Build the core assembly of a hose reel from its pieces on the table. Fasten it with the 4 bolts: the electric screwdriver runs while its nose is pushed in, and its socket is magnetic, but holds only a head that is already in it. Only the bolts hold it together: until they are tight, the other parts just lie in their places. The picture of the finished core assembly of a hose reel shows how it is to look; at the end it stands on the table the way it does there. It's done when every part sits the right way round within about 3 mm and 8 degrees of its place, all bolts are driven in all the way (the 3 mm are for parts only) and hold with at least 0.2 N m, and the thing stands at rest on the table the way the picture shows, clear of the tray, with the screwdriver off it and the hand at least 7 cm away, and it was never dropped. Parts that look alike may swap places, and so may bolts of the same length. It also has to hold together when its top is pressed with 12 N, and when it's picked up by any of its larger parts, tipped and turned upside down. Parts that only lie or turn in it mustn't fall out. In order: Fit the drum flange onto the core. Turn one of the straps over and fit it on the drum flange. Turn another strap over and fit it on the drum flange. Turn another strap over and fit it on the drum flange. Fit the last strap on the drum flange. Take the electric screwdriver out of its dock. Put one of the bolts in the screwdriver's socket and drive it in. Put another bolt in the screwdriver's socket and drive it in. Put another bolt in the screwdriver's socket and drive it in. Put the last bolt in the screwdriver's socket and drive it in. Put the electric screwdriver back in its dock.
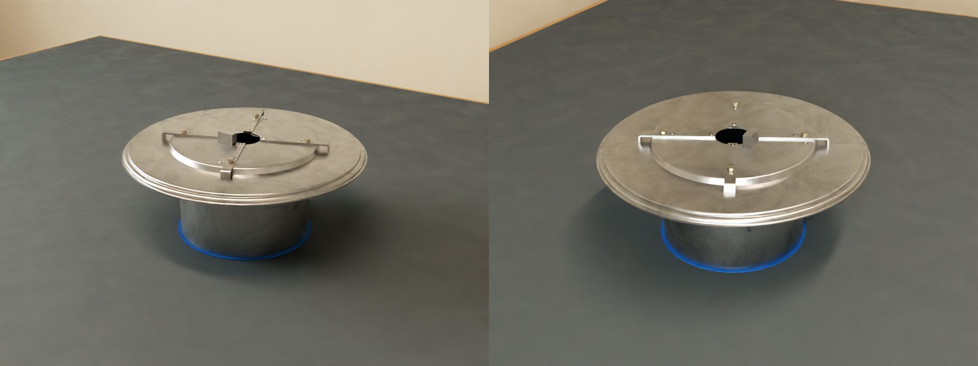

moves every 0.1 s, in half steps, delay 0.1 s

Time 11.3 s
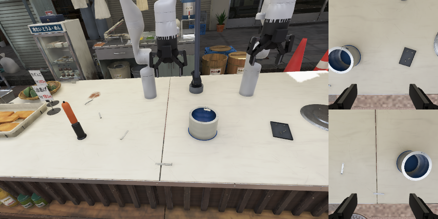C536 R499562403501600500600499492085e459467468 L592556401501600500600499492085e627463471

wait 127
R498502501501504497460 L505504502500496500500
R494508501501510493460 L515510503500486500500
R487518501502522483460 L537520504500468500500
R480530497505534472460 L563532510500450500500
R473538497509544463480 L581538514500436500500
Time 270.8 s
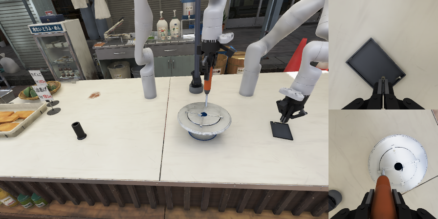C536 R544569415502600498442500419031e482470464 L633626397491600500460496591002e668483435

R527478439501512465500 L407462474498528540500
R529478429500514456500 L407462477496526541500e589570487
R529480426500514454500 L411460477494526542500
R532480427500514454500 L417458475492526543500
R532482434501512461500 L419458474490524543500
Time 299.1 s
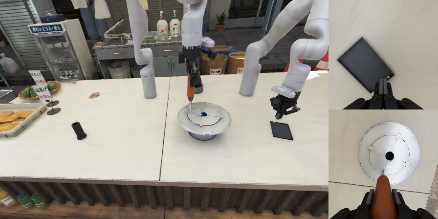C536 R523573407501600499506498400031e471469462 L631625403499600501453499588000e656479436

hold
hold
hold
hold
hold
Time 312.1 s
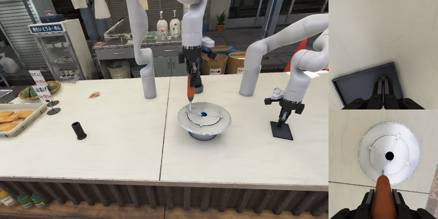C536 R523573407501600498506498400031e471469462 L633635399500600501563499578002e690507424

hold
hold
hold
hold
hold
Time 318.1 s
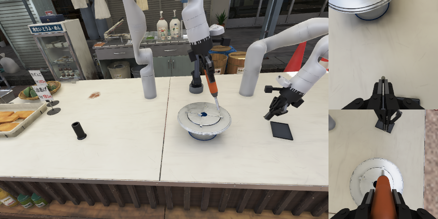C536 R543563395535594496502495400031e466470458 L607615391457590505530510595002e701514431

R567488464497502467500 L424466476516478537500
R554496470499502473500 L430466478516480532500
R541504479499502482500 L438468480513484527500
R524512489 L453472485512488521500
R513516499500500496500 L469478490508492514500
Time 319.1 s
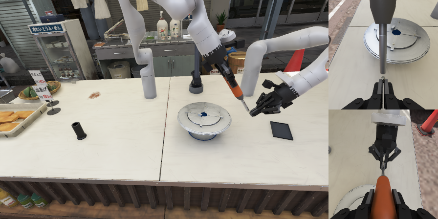C536 R558565387556583494499494400031e464475447 L586603385430571506509500600002e705529424

L500500500
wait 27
R500500500
R503504501
R505508502
R508508502
R505506502
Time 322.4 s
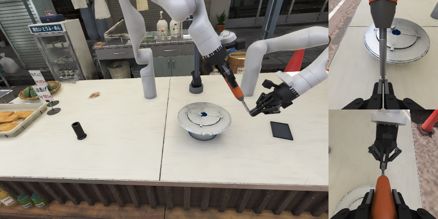C536 R559566387556583494499494400031e464476447 L586603385430571506509500600002e705529424

R503504501
R502504499
R502502499 L500498500
R500500500
hold
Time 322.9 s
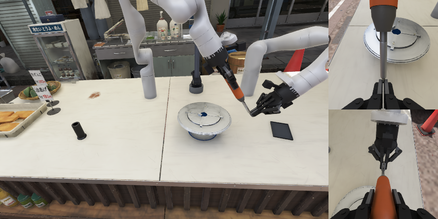C536 R560567387556583494499494400031e464476446 L586603385430571506509500600002e705529424

hold
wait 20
R502498499
R503496501
R504496500
hold
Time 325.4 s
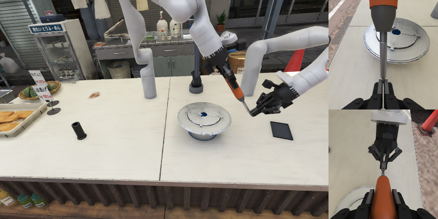C536 R560567387556583494499494400031e465476446 L586603385430571506509500600002e705529424

R502498499506508499500
R502500499512520498500
R502500499517526497500
R502500499520528498500
R500498500520530498500
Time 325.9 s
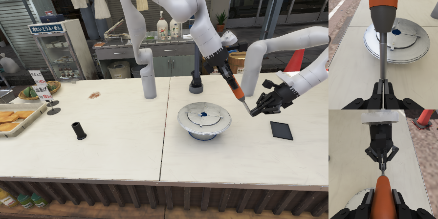C536 R560567387556583494485504401031e466476447 L586603385430571506509500600002e705529424

R501500502520530498500
R500498500520530498500
R502498499520530498500
R501500502517530497500
R501500502518528499500
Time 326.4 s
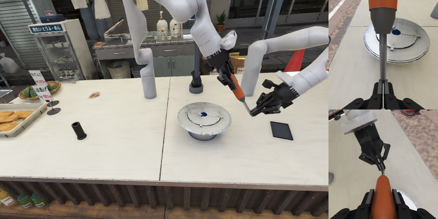C536 R560567387555583494458521412031e469475448 L586603385430571506509500600002e705529424

R502500499520528498500
R499500498520530498500
R500500500520530498500
R501500502520530498500
R502500499520530498500
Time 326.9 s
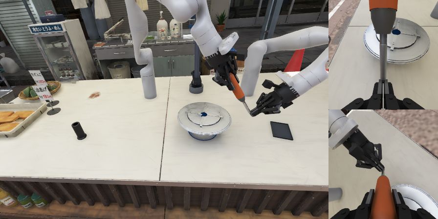C536 R561567387554584494437536431031e471474450 L586603385430571507509500600002e705529424

R502500499520528498500
R502500499520528498500
R501502502519530496500
R501500502519530496500
R501498502518528499500
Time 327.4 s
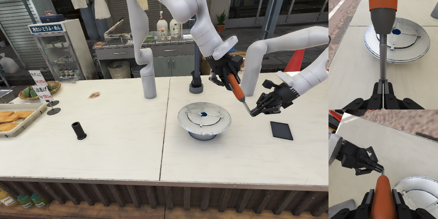C536 R560567386555584494422548459031e473474451 L586603385430571506509500600002e705529424

R502498499513518499500
hold
hold
hold
Re493502495
hold
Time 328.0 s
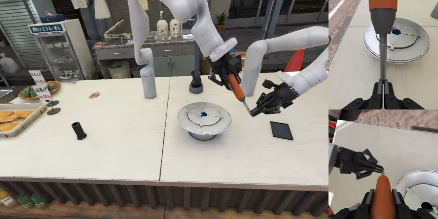C536 R560567386554584494418550471031e475474452 L586603385430571506509500600002e705529424

hold
hold
hold
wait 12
L498500501501500502514
L498500501499500503508
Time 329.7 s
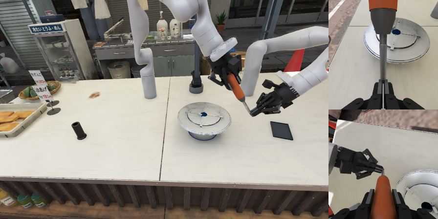C536 R560567386554584494418550471031e474474451 L586603385430571506509500600002e705529424

hold
hold
hold
hold
L502500499
L506498499
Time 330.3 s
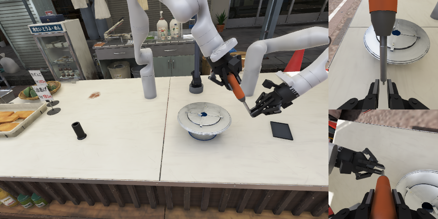C536 R561567386554584494419550471031e474474451 L586603385429570506509500600014e705530424

L515494498501500497500
R496494500 L531488498500500491500
R491490500498500501500 L548482496498500480500
R484484500496494505500 L561480493497500470500e474424524
R476482502492482509500 L562478492497500463500
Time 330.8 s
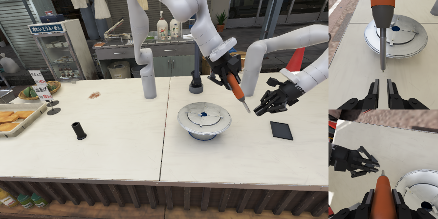C536 R560567386554584494418550471031e473473452 L593601384434575506508500600014e705524428

R464482502483468519500 L566478490497500458500
R457486501478456526500 L564478491498500460500
R456492500478448531500 L550484495498500469500
R455496498479442532500 L533490497500500479500
R454498496483440530500 L513496499
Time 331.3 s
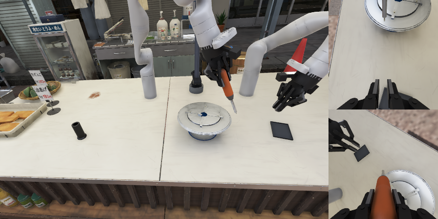C536 R550563387538592495425528440031e474473453 L609595382461592503508500600014e694503434

R451494495485440531500 L504498500500502496500
R451496495490438531500
R456496500492440530500
R461500499494448526500
R470508501498458522500
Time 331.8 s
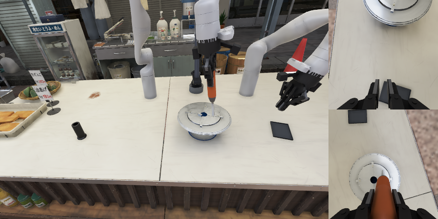C536 R538562386513599498465502406031e478476448 L611594382466594503509500600014e692501434

R482518501501474513500
R494524501
R498520501501498502500
R500514500
hold
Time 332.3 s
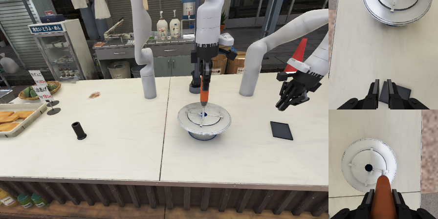C536 R533567386502600499485499401031e480478446 L611594382466594503509500600014e692501434

hold
hold
hold
hold
hold
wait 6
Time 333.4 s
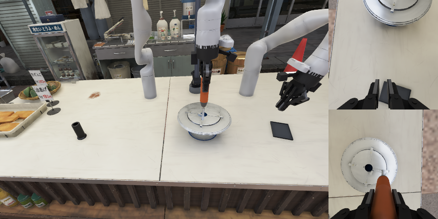C536 R533568386502600499485499401031e480478446 L611595382466594503509500600014e692501434

hold
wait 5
R495502498
R491504496
R493504495
R499504498
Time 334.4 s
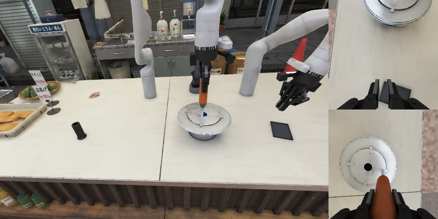C536 R532569386502600499485499401031e480478445 L611594382466594503509500600014e692501434

R503508501
R501510502
R500506500
R500504500
R500504500
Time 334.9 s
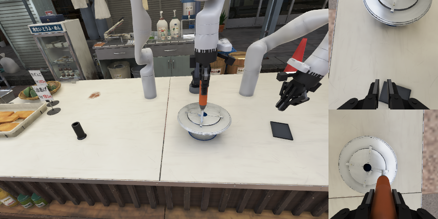C536 R532570386502600499485499401031e480478445 L611594382466594503509500600014e692501434

hold
hold
hold
hold
hold
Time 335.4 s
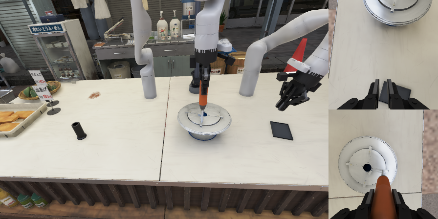C536 R532570386502600499485499401031e480478445 L611594382466594503509500600014e692501434

hold
hold
hold
hold
hold
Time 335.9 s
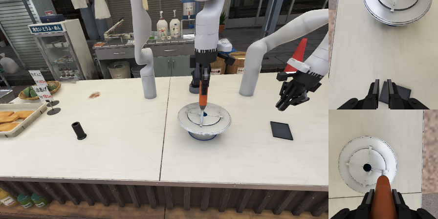C536 R532570386502600499485499401031e480478445 L611594382466594503509500600014e692501434

hold
hold
hold
hold
hold
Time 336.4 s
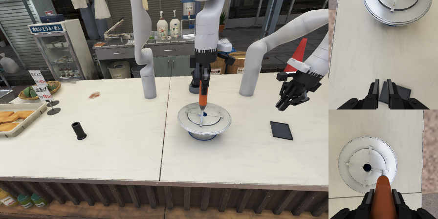C536 R532570386502600499485499401031e480478445 L611594382466594503509500600014e692501434

hold
hold
hold
hold
R500506500
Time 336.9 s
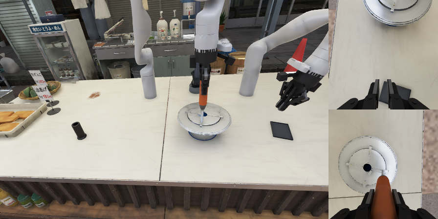C536 R532570386502600499485499401031e480478445 L611594382466594503509500600014e692501434

R500508500
R500510500
R500510500
R500510500
R500510500
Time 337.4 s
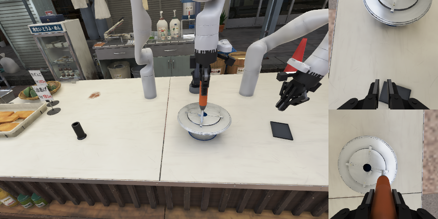C536 R532571386502600499485499401031e480478445 L611594382466594503509500600014e692501434

R500512500
hold
R501510502
R499510503
R498512501
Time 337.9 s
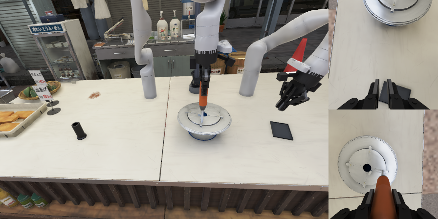C536 R532571386502600499485499401031e480478445 L611594382466594503509500600014e692501434

R498512501500500500500
hold
R500510500
hold
R500512500
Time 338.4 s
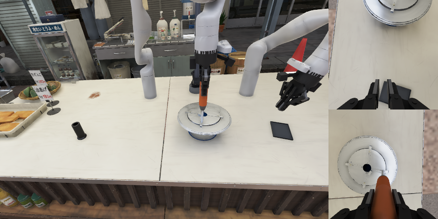C536 R532572386502600499485499401031e480478445 L611594382466594503509500600014e692501434

hold
R500512500
hold
hold
hold
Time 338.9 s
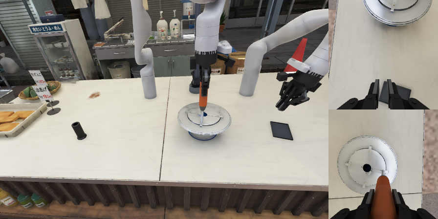C536 R533572386502600499485499401031e480478445 L611594382466594503509500600014e692501434

R500512500
hold
hold
R498512501
hold
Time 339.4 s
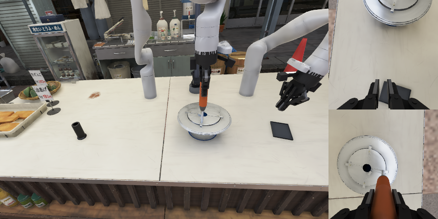C536 R533572386502600499485499401031e480478445 L611594382466594503509500600014e692501434

hold
R500512500
hold
hold
hold
